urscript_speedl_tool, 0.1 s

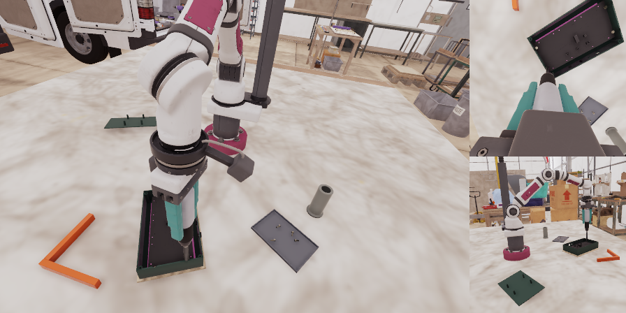R -53 323 218, -1 100 0, 35 1 93, 34. Camera 1258, 6 62 78, 99 -10 0

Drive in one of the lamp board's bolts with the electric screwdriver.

speedl(in_tool([0.006, -0.002, 0.003, 0.00, 0.00, 0.00]), a=5)
rq_move(255)
